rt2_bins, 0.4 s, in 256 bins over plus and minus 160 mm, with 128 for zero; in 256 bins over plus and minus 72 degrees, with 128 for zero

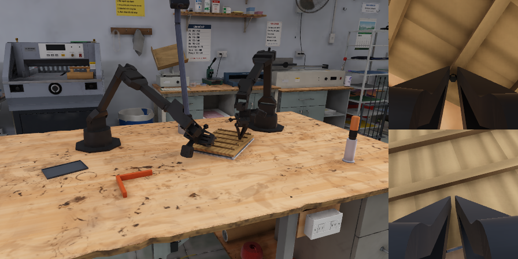R 330 -5 796, -37 65 -67, 87 49 0, 4. L 290 174 805, 0 0 -100, -94 34 0, 6. Camera 1417 -471 1230, -90 33 -29, 34 94 1

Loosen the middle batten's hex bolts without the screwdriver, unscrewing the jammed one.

0 128 128 128 128 128 128 241 128 128 128 128 128 192 146
